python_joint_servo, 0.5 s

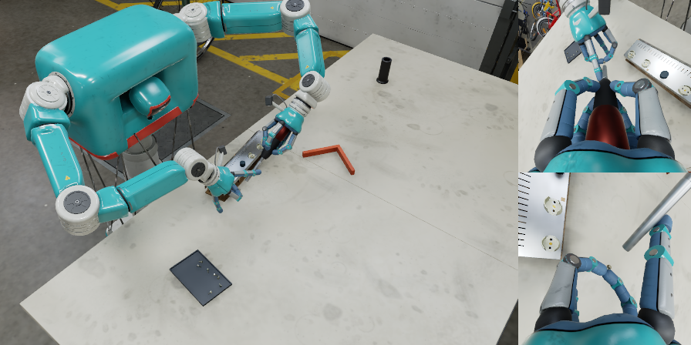R joints 64 39 -67 107 -118 54 -75, 457 -3 77, 24 56 -79, 92 -40 0, 0, tips 0 -6 110, 83 0 119, 0 5 110, -77 0 122. L joints 86 60 -88 92 -32 51 -157, 480 114 179, -14 -76 -64, -99 7 14, 23, tips 0 19 121, 18 0 121, 0 -17 121, -18 0 121. Torso joints 387. Base. Camera 1098 -713 1091, -45 56 -70, 78 63 0
right.servo_j([1.118, 0.673, -1.173, 1.874, -2.065, 0.945, -1.308])
right.gripper.move(0.000)
right.move_thumb(0.000, -0.006, 0.110)
right.move_index(0.083, 0.000, 0.119)
right.move_middle(0.000, 0.005, 0.110)
right.move_ring(-0.077, 0.000, 0.122)
left.servo_j([1.504, 1.044, -1.543, 1.601, -0.562, 0.895, -2.743])
left.gripper.move(0.023)
left.move_thumb(0.000, 0.019, 0.121)
left.move_index(0.018, 0.000, 0.121)
left.move_middle(0.000, -0.017, 0.121)
left.move_ring(-0.018, 0.000, 0.121)
torso.move(0.387)
base.move(0.000, 0.000, 0.000)

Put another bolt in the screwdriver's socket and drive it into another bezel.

right.move_thumb(0.000, 0.000, 0.105)
right.move_index(0.084, 0.000, 0.118)
right.move_middle(0.000, -0.006, 0.099)
left.servo_j([1.499, 1.011, -1.548, 1.608, -0.579, 0.857, -2.724])
left.gripper.move(0.008)
left.move_thumb(0.000, -0.001, 0.108)
left.move_index(-0.013, 0.002, 0.097)
left.move_middle(-0.001, 0.012, 0.100)
left.move_ring(0.013, 0.002, 0.100)
